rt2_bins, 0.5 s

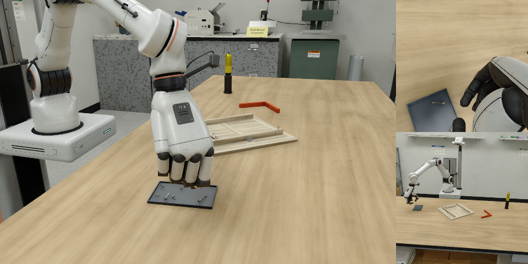R 643 -306 832, -23 30 -92, 62 -68 -38, 13, tips 24 40 155, 25 86 157, 9 62 105, -14 57 93, -31 55 84. Base. Camera 858 -913 1167, -28 90 -34, 96 29 -1

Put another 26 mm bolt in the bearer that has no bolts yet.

0 134 121 122 126 100 189 252 128 131 128 128 127 128 128 128 128 128 128 128 128 128 128 128 128 128
